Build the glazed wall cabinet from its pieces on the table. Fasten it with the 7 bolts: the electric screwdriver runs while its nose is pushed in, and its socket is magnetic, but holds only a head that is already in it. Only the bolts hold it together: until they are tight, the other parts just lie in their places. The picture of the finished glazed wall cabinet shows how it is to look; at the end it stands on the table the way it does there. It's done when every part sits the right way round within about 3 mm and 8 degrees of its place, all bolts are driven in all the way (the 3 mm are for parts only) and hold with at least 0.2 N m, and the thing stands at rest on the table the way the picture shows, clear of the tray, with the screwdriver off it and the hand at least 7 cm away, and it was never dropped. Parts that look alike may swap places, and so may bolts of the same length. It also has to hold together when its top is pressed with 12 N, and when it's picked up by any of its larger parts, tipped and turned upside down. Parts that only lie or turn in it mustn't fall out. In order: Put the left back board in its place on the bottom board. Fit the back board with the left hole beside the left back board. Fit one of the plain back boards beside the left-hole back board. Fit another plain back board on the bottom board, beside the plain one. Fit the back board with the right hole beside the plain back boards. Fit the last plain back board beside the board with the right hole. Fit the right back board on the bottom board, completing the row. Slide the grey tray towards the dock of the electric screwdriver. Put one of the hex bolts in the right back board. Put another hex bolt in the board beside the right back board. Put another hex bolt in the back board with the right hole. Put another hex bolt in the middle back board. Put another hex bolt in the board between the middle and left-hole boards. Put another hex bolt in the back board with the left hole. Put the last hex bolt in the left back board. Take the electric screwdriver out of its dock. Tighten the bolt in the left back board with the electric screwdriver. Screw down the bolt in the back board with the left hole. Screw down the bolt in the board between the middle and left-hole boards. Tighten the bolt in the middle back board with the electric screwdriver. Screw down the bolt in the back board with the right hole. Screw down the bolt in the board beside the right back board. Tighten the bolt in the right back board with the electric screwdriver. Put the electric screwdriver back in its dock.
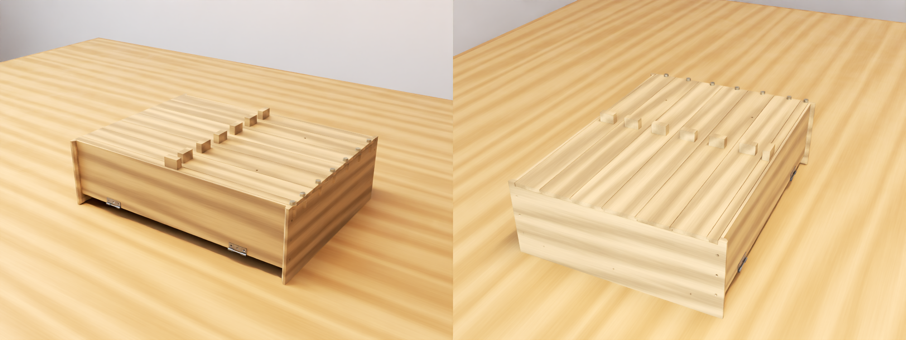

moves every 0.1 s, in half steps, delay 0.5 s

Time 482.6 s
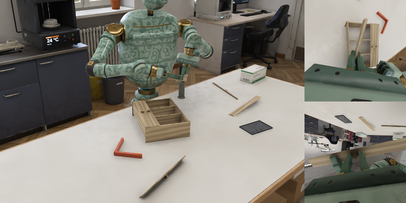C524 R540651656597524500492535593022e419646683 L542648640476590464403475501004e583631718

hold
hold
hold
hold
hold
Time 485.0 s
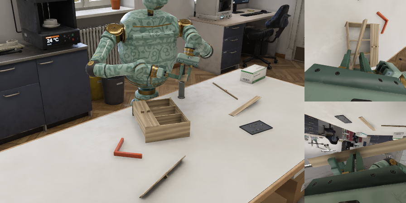C524 R540651656597525500492535593007e419646683 L542648640476590464403475501026e583631718

L506474511
L507462514
L512450519
L515442524
R497502499499500503500 L518452527
R492508493501502511500 L519484528504502498500
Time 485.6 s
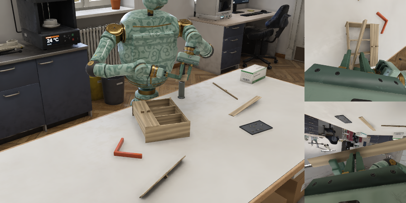C524 R540651656597524500492535593007e419646683 L542647640476590464403475501026e583631718

R484514486501502520500 L527514534507502496505
R476520481501502529500 L536530542510502493500
R470526477502502538500 L546538553511502492500
R465530471503502544500 L552544561514500493500e549524538
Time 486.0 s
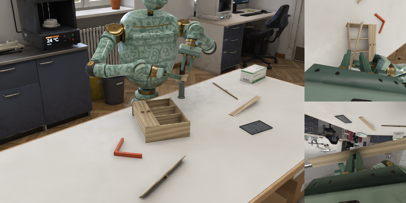C524 R540651656597525500491535593007e419646683 L545636645476590463403475501026e587625719

R458534468503502548500 L557548565514500493500
R456534467504504550500 L556548568513502491500
R453532466504504550500 L556548568515502490503
R454530468502504551500 L558548569516502492500
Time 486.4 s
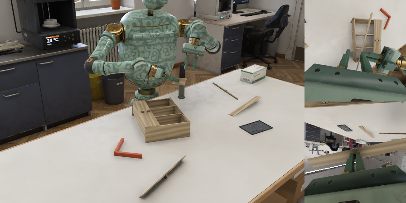C524 R536655653592540499487532594007e418641681 L551639652480593468402479501031e594625722

R454528468502502551500e537448481 L558548569516502492503e545514551
R454526468502502551500 L558546567515502490500
R454526468504504550500 L558544567515502490500
R452528469504504550500 L558544569515502490500
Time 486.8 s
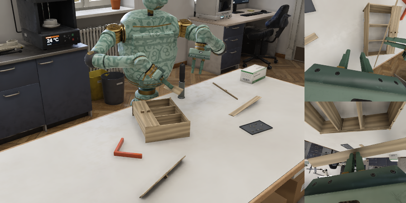C524 R527663646572569498480524595007e420631677 L563649666485596476401485500031e605630731

R456526471502502546500 L555544566513502491503e531512556
R462522475502502542500 L550542562514502493500
R467516479501502536500 L543534552512502494500
R476512483500502527500 L534524539508500494500
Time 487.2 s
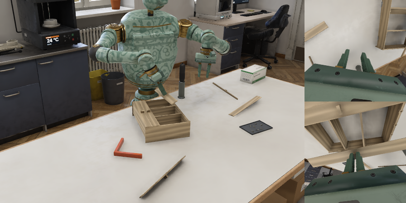C524 R516670638539592499475511596007e430619672 L577660682493599488400493500036e617633745

R484508490500502518500 L520516526504500495500
R494504497500500509500 L509508513504500498500
R498500501 L502502504502500499504
hold
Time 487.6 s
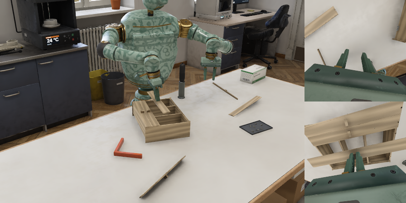C524 R508674633512599501474502597007e438615671 L587668693498600496400498500039e622635754

L498498501500500500497
hold
hold
hold
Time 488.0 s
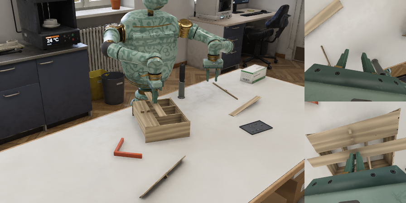C524 R505676631501600501475499597007e444614671 L591671698500600499400500501041e625635759

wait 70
R500500500
R498514501
R498528501
R500538500
R503538501
R501528502
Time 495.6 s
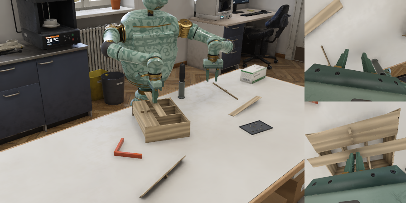C524 R505676631501600501475499597007e445614671 L591671698500600499400500501040e625635759

R500514500
R500506500
R498504501
hold
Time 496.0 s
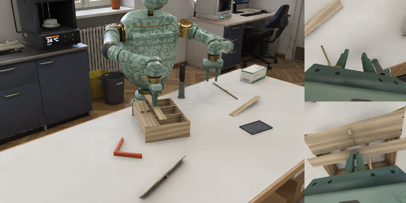C524 R505681631501600501475499597007e445617671 L591671698500600499400500501040e625635759

hold
hold
hold
hold
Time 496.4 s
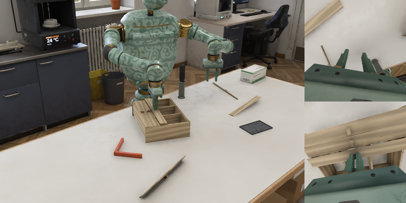C524 R505686631501600501475499597007e446620671 L591671698500600499400500501040e625635759

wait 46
R500502500
R502504499
R503504501
R501502502
R499504503
R499504503
hold
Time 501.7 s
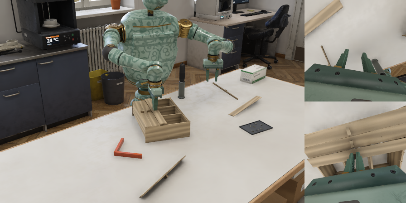C524 R505686630501600501475499597007e446620671 L591671698500600499400500501040e625635759

R500502500
hold
R498500501
R498502501
